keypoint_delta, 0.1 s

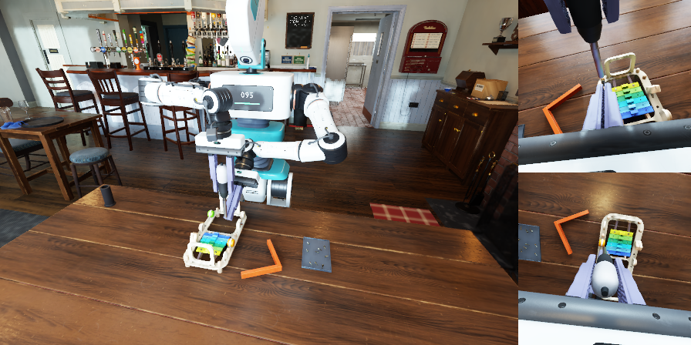R -104 375 647, 0 100 1, -98 0 21, 34. L -98 497 672, -24 65 -72, -95 0 32, 2. Base. Camera 644, 0 45 89, 100 -1 0

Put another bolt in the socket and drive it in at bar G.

R500500504490499498512499503 L500500500504500499496500502
